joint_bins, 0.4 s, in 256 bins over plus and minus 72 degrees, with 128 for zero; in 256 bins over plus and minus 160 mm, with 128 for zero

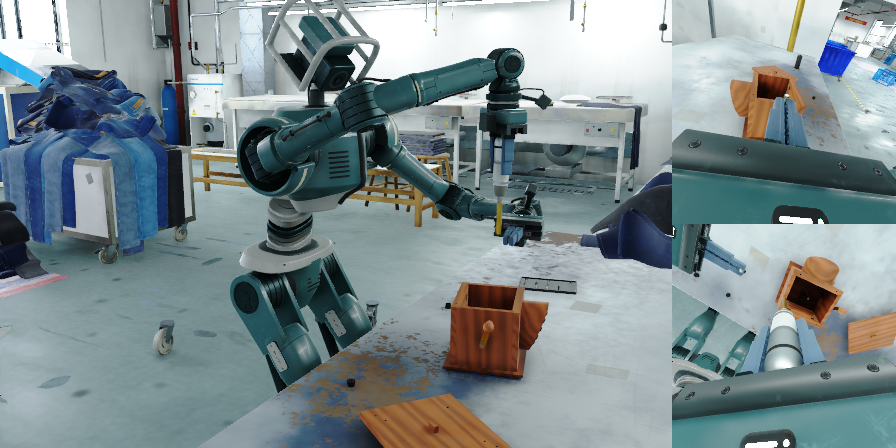R joints 115 15 -94 60 -70 104 -3, 542 -92 386, 0 0 -100, 76 -64 0, 32. L joints 42 29 -43 81 -55 55 -77, 530 19 204, 9 -99 -9, -100 -9 0, 2. Torso joints 377. Base. Camera 1020 -1482 623, -52 82 -24, 85 53 -2

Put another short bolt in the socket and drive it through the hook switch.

127 109 130 117 129 126 135 0 128 128 128 128 128 128 128 10 128 128 128 128
